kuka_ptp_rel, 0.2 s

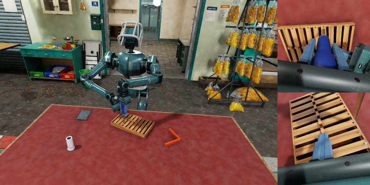R joints 67 27 -95 96 -125 24 15, 484 78 828, 32 74 -59, 92 -40 0, 0. L joints 90 16 -86 63 -92 93 15, 577 92 948, 1 -1 -100, -52 -85 0, 36. Torso joints 361. Base. Camera 1544 399 1625, -87 -18 -47, -22 98 3

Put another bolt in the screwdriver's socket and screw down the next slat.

R: PTP_REL {A1 -0.52, A2 -0.68, A3 0.24, A4 -0.71, A5 -0.53, A6 0.27, A7 0.35}
R: GRIP(0.4)
L: PTP_REL {A1 -0.47, A2 -0.05, A3 -0.20, A4 -0.35, A5 -0.25, A6 -0.52, A7 -0.32}
L: GRIP(0.0)
